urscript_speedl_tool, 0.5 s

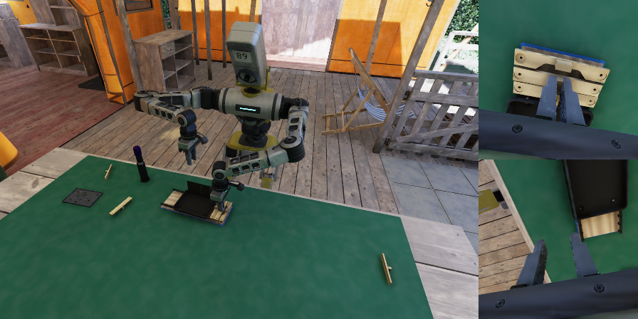R -202 662 907, 0 100 0, -34 0 -94, 32. L -64 811 759, 0 100 0, -33 0 -94, 7. Base. Camera 852, 1 59 81, 100 -2 0

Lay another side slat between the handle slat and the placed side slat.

speedl(in_tool([0.000, 0.000, 0.000, 0.00, 0.00, 0.00]), a=5) # right
rq_move(181) # right
speedl(in_tool([0.000, -0.001, -0.004, 0.00, 0.00, 0.00]), a=5) # left
rq_move(205) # left
set_base([0.000, 0.000, 0.000])
